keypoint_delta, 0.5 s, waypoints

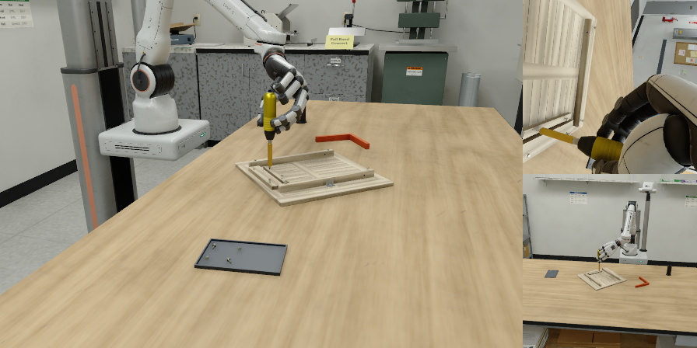R 21 259 1097, -47 60 -64, 83 6 -55, 24, tips 21 42 177, 34 89 178, 8 85 178, -14 60 80, -31 59 73. Base. Camera 1167, 0 34 94, 100 1 0

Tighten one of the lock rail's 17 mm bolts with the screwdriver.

R499505500512500493488499509t505537486i497481494m499484493r500500499l501500499 B500500500
